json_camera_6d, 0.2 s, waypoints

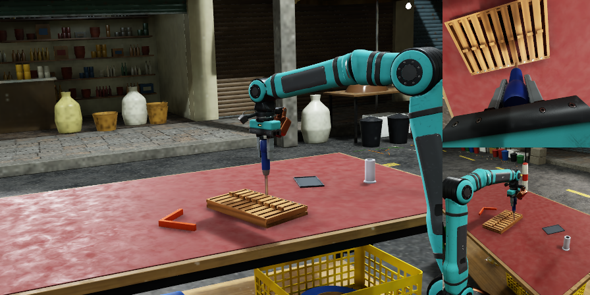R 154 25 1741, 4 98 18, -62 -12 78, 35. Base. Camera 532, -5 -98 -19
{"arm": {"position": [0.154, 0.025, 1.741], "rotation": [-0.786, 0.143, -0.602, -0.617, -0.119, 0.778], "gripper": 0.035}, "base": [0.000, 0.000, 0.000]}

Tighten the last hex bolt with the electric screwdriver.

{"arm": {"position": [0.155, 0.027, 1.742], "rotation": [-0.786, 0.142, -0.602, -0.617, -0.117, 0.778], "gripper": 0.025}, "base": [0.000, 0.000, 0.000]}
